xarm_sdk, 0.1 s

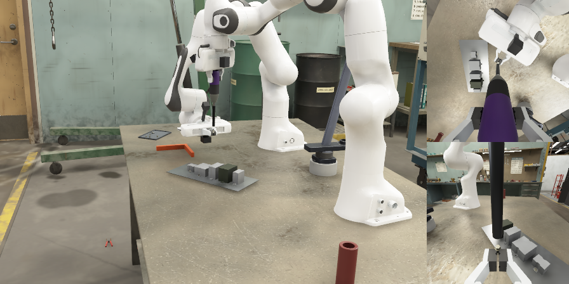R 387 -167 886, -18 98 0, 98 18 0, 3. L 383 -155 1096, 0 0 -100, -75 -66 0, 37. Camera 793 1524 1346, -23 -93 -27, -97 23 1
right.set_servo_cartesian([386.7, -167.3, 885.9, -46.8, -89.8, -33.0])
right.set_gripper_position(28)
left.set_servo_cartesian([382.6, -155.4, 1096.2, -180.0, -0.3, -48.8])
left.set_gripper_position(392)

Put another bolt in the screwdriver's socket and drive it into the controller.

right.set_servo_cartesian([386.8, -167.4, 886.0, -50.8, -89.8, -29.0])
right.set_gripper_position(61)
left.set_servo_cartesian([382.5, -155.5, 1097.5, -180.0, -0.5, -48.8])
left.set_gripper_position(0)
